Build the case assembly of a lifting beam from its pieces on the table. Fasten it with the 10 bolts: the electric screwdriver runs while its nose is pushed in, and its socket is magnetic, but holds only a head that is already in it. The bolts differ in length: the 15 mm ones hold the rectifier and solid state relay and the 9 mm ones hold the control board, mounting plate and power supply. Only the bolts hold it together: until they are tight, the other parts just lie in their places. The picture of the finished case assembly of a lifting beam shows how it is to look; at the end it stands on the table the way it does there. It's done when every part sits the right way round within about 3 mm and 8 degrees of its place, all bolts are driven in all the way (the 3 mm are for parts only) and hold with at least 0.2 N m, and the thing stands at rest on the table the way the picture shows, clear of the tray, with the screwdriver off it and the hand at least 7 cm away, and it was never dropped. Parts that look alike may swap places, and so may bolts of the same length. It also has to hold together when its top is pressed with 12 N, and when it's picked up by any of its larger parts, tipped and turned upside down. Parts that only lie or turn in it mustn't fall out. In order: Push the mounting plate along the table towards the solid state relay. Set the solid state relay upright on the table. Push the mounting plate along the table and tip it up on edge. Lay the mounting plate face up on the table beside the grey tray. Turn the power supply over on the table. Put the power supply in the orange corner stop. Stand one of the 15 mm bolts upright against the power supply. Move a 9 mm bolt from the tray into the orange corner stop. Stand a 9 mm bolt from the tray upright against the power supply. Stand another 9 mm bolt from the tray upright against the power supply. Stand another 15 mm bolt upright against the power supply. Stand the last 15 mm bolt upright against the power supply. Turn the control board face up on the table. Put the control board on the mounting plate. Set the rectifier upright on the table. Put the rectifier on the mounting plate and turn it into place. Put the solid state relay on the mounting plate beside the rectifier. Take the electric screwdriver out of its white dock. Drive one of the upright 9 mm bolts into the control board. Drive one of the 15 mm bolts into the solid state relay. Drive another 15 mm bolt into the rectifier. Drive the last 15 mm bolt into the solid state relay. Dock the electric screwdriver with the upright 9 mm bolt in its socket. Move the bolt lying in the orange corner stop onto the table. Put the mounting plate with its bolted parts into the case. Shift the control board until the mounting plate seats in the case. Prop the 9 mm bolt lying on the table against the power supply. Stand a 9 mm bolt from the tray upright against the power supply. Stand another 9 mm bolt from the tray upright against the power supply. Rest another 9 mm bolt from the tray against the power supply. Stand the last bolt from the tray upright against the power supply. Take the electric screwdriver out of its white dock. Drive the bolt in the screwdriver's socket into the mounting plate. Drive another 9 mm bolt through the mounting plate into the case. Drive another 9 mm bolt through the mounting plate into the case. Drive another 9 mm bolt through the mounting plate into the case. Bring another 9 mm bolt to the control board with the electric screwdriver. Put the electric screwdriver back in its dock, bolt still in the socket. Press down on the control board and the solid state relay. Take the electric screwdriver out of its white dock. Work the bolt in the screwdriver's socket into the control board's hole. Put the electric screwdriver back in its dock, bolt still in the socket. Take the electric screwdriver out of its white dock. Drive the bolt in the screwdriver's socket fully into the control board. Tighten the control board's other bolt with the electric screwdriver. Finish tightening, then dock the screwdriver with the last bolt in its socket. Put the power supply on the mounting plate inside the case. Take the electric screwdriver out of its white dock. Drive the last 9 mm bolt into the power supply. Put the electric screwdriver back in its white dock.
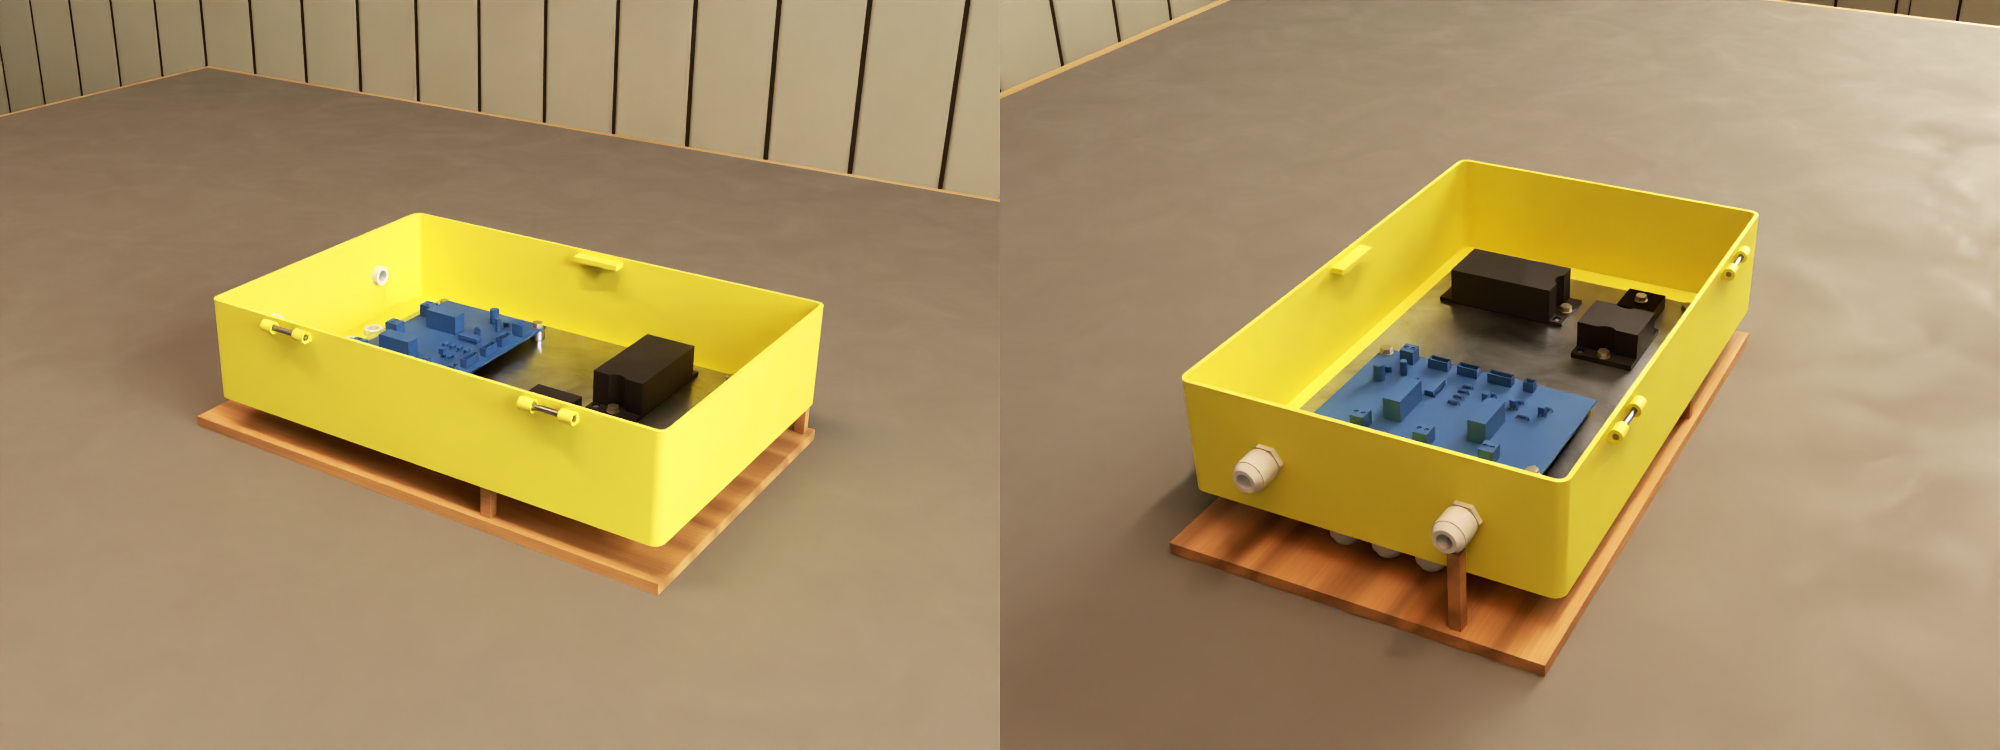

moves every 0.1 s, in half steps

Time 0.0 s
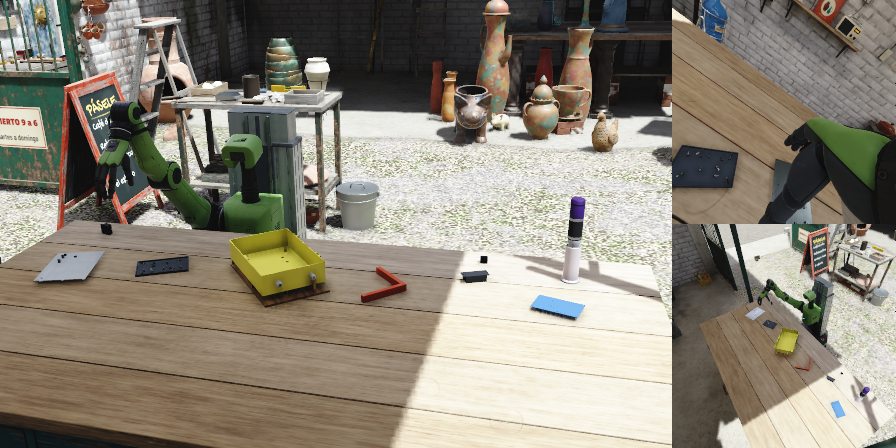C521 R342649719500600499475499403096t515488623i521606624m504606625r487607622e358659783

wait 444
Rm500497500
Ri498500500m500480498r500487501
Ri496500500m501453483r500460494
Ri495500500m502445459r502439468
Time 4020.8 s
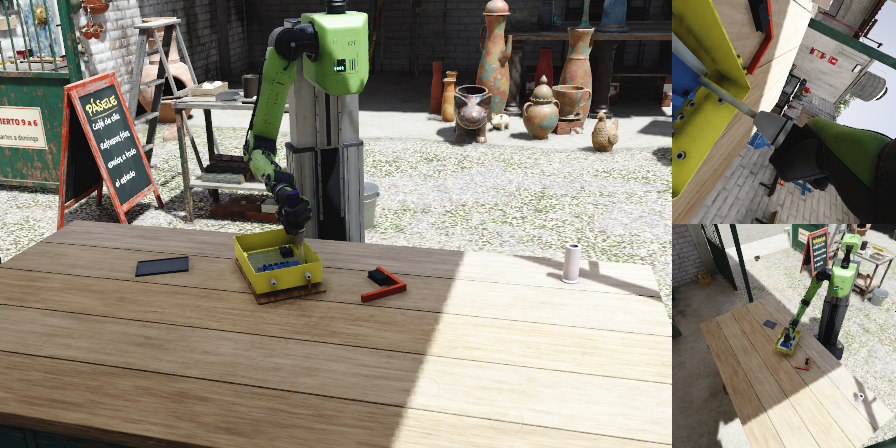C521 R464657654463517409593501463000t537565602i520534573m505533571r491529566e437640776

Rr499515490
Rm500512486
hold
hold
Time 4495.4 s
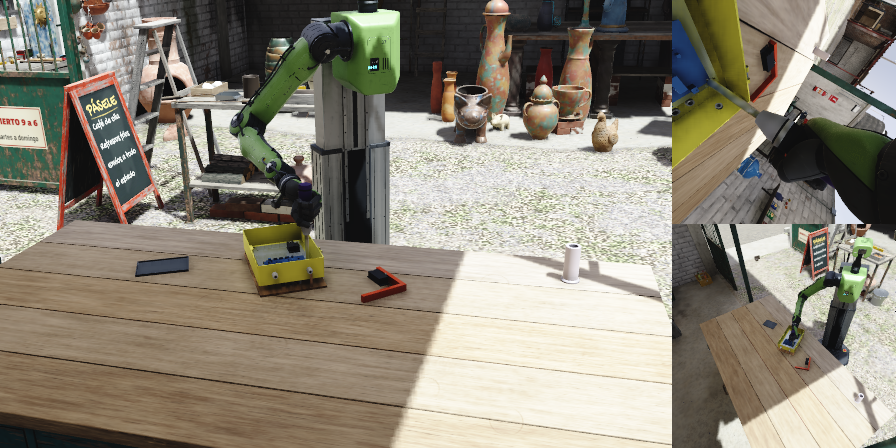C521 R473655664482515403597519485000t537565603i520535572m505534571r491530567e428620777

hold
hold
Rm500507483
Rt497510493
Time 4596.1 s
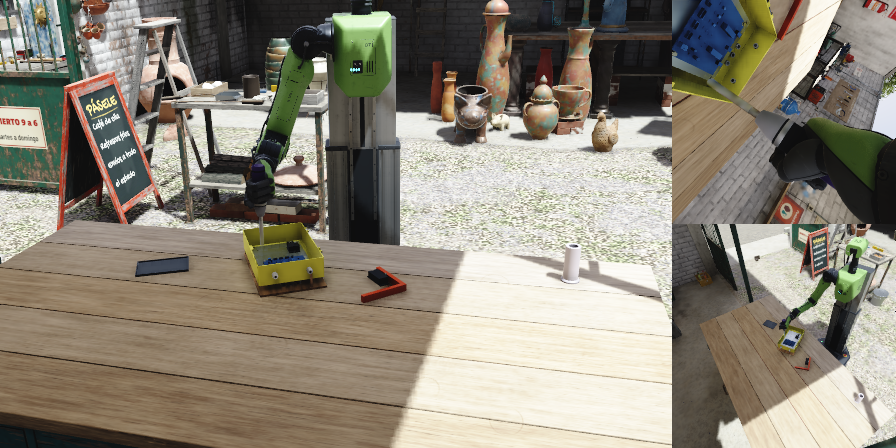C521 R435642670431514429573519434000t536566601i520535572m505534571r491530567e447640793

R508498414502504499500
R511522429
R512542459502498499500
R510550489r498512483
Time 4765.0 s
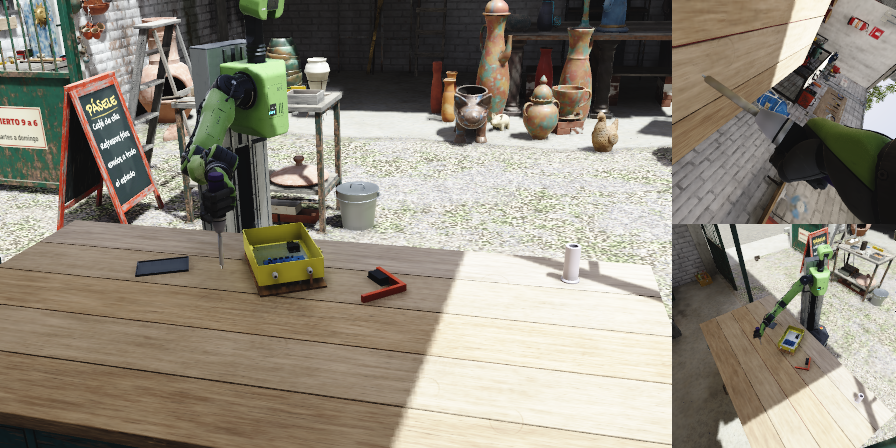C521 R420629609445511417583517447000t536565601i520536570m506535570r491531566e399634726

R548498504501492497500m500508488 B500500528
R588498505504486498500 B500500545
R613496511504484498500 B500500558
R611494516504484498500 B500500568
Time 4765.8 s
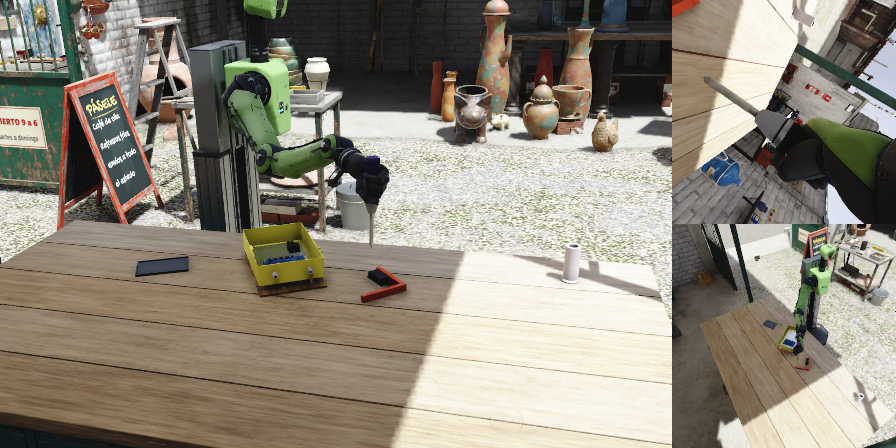C521 R521628631488513402598517491000t536565601i520536570m506535570r491531566e455634730

R473500490500504500500m499508488 B500500550
R446498475500508500500 B500500536
R422500462499514498500 B500500519
R407500453499516498500 B503500506
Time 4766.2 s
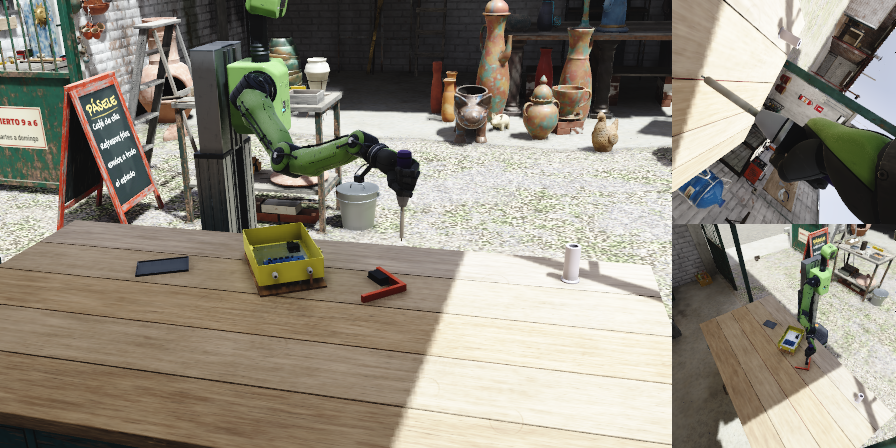C521 R536628638494512401598517496000t536565601i520536570m505535570r491531566e462635732

R410500454500516500500m500508488 B512500499
R436500468500512500500 B524500498
R473502484 B537500499
R496504495 B547500500
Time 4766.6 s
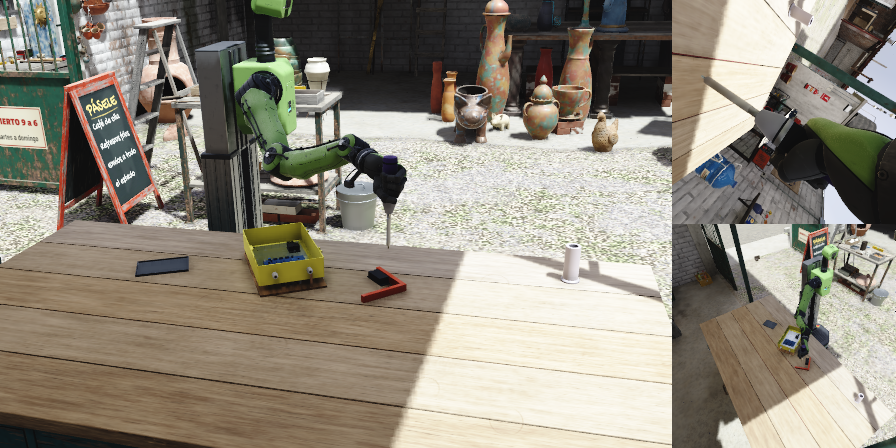C521 R528628628486511402598516488000t536565601i520536570m505535570r491531566e461634725

R503500501503502501500 B556500500
B562500500
B567500500
Rm501508488 B568500500
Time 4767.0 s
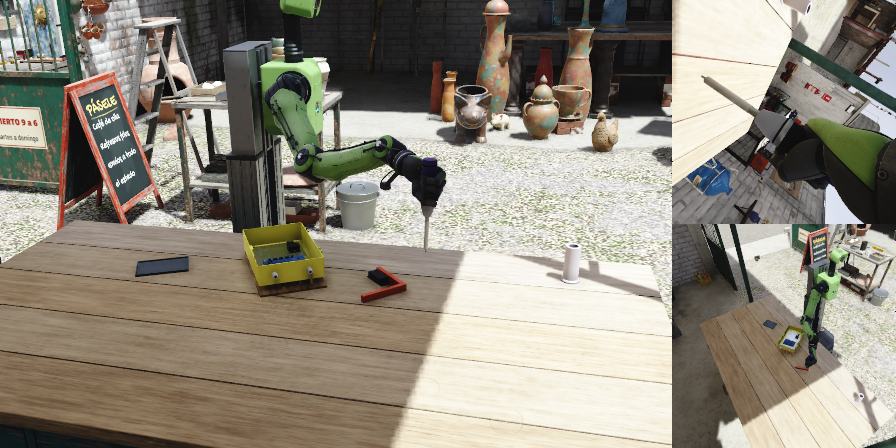C521 R552628622485512402598517487000t536565601i520536570m505535570r491531566e484634719

B568500500
Ri503509483 B564500500
R499496503 B560500500
B552500500
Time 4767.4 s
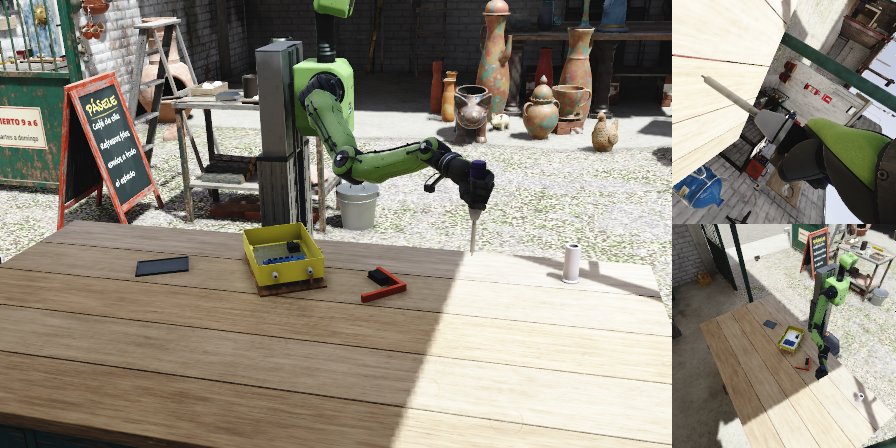C521 R579629615485512402598517487000t536565601i520536570m506535570r491531566e510634712

Rt498504498i502509483 B543500500
B531500500
Rm500508488 B519500500
B507500502
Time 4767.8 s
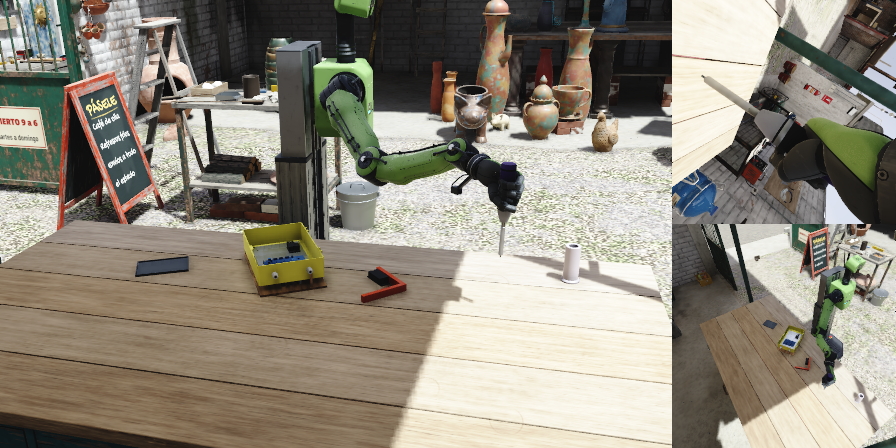C521 R593629611485512402598517487000t537565602i520536570m506535570r491531566e524634709

R511496510502496499500 B501500512
R542496524502492499500 B499500530
R584496547504486498500 B499500548
R609498561504482500500 B500500561
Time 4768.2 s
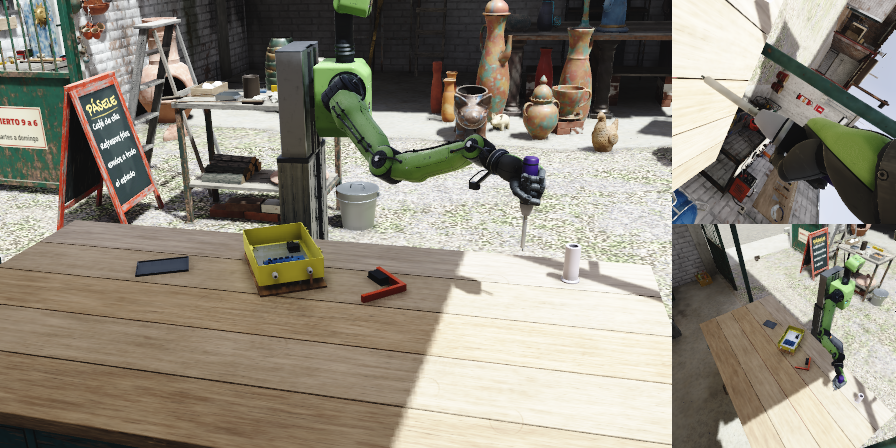C521 R615628623497512401599517499000t537565602i520536570m506535570r491531566e538635714

R596496563503482501500 B500500567
R562494551502488499500 B500500566
R523496525 B500500558
R488498493502502499500m499508488 B500500545
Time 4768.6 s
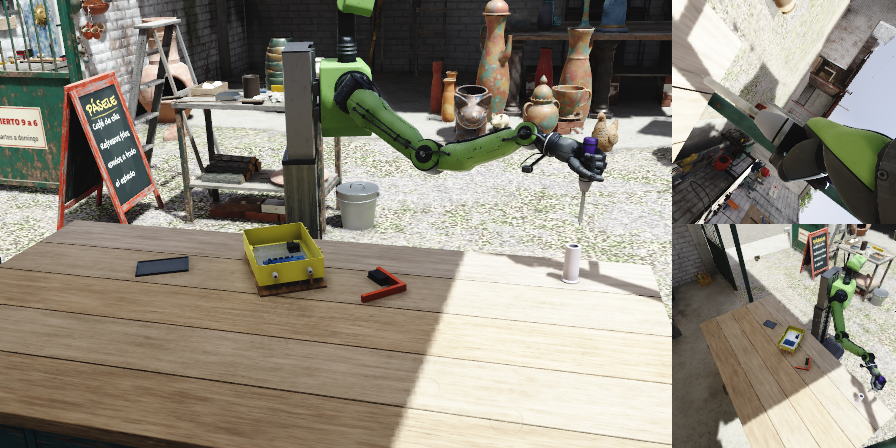C521 R663628661523513404595517525000t537565602i520536570m506535570r491531565e566635730

R459502460500508500500 B500500528
R433502434500514500500
R421500422499516498500
R432500435502514499500
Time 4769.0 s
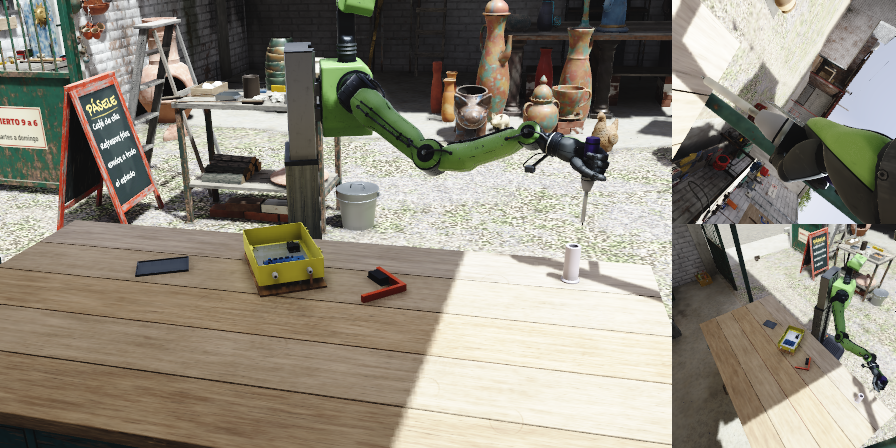C521 R660628657520512403596517522000t537565602i520536570m505535570r491531565e563635727

R458498462502510499500
R481498489m500509488
Ri502510484
R499498503501500502500
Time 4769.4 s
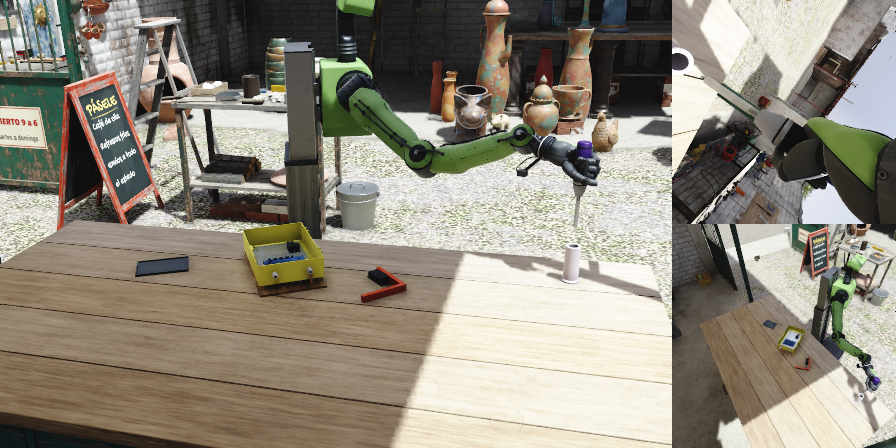C521 R653629652515512402597516517000t537565602i520536570m505535570r491531565e559634723

hold
Rm501509489
hold
R499496503
hold
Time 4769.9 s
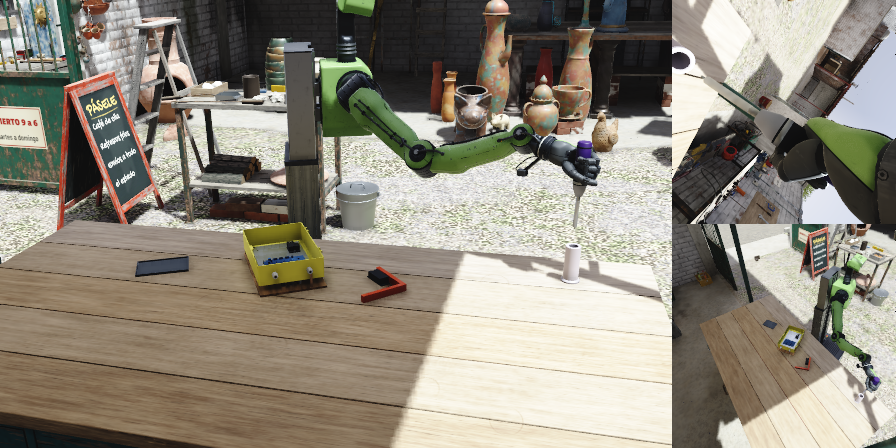C521 R653628651515512402597517517000t537565602i520536570m506535570r491531565e559634723

hold
R501500502
R502512499
R500524496
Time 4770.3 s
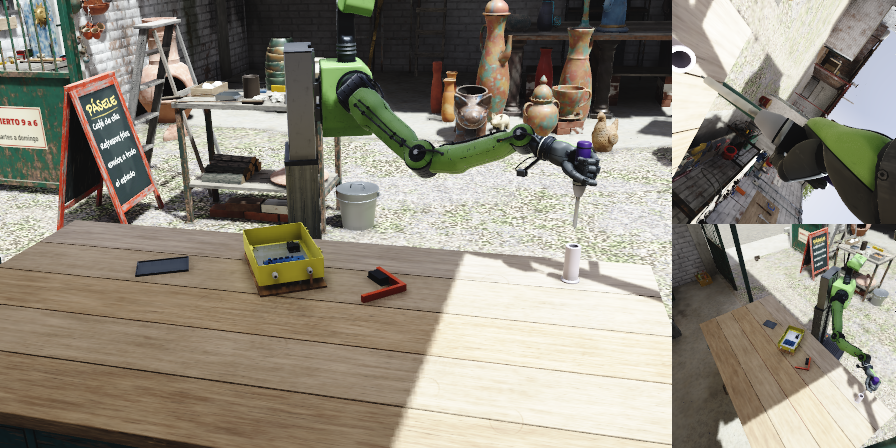C521 R653629651515511402597517517000t537565602i520536570m506535570r491531565e558634723

R500530496503498501500m500508488
R502524499
R502518504502498499500
R503516505502496499500
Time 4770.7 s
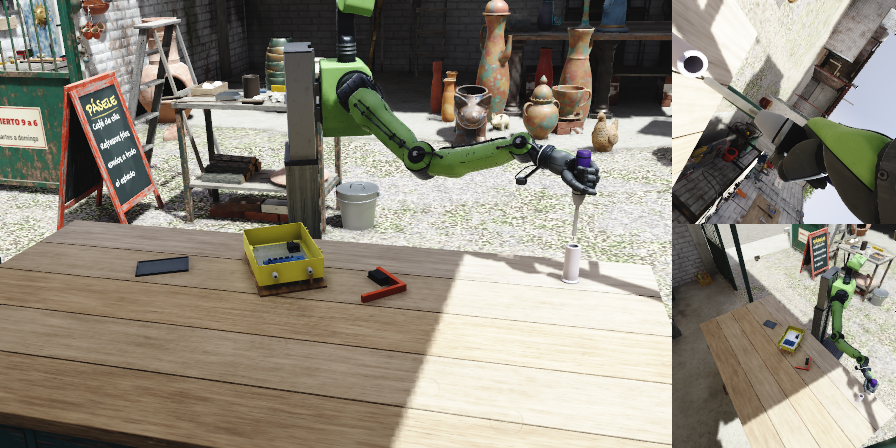C521 R653634650516512402597517518000t537565602i520536570m506535570r491531565e558635723

hold
R502504504
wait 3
Ri501510484
hold
hold
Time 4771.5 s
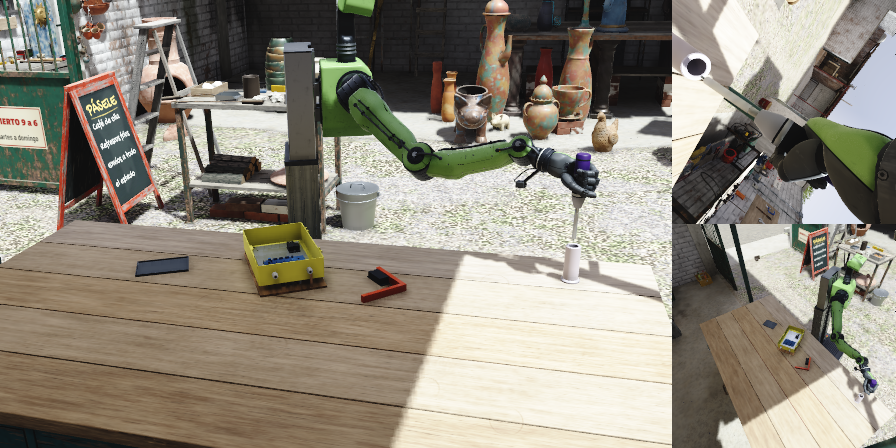C521 R653636650517512402597517519000t536565602i519536570m506535570r491531565e557636723

hold
Rt497504499i502510484
hold
hold
Rm500509489
Rt498504497
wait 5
Ri503510484
hold
Rm500508488
Rr499512486
hold
hold
Rt498504497
hold
R503500505
R505504506
R508510507504498498500
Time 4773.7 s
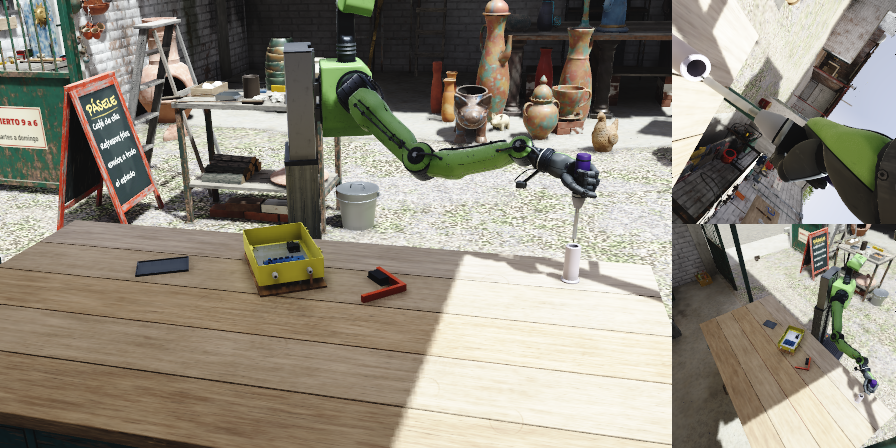C521 R653636650517512402597517519000t536566601i520536570m505535570r491531565e557636723

R506518508i502510485
R503526507504496498500
R503538505503494501500t498503499
R504550503503494501500
